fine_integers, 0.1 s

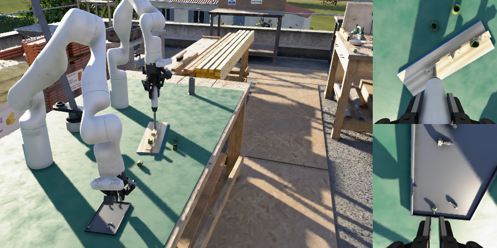R 486 -467 44, -10 33 -94, -96 -29 0, 10. L 392 61 208, -1 0 -100, -32 -95 0, 32. Camera 958 -1223 702, -28 86 -42, 95 31 1
48635,-46673,4444,-23357,17319,4154,1000,39175,6107,20761,-30963,5138,93,3169

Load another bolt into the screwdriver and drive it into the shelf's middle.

48592,-46602,3921,-23357,17319,4160,1000,39177,6104,20852,-30963,5137,93,0
